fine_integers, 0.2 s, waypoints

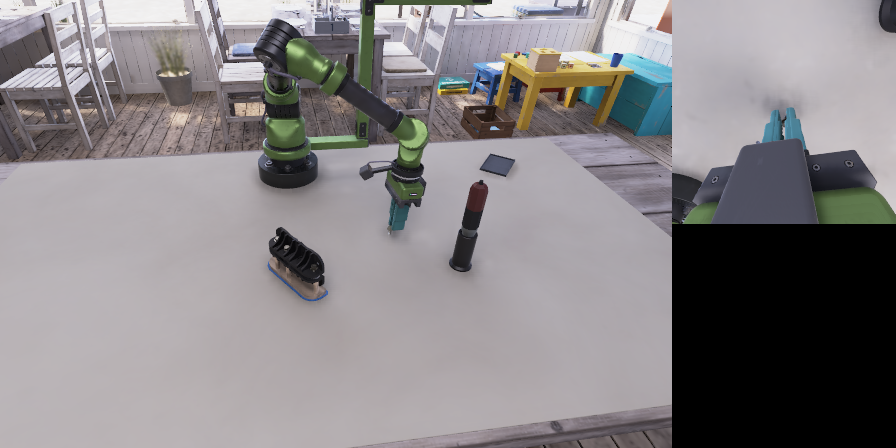R 314 239 31, 0 -6 -100, 99 12 -1, 9. Camera 1067 -12 604, -80 11 -60, 13 99 1
31356,23892,3144,20586,23181,-696,911

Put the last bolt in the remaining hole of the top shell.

31363,23750,3644,20585,23178,-701,11
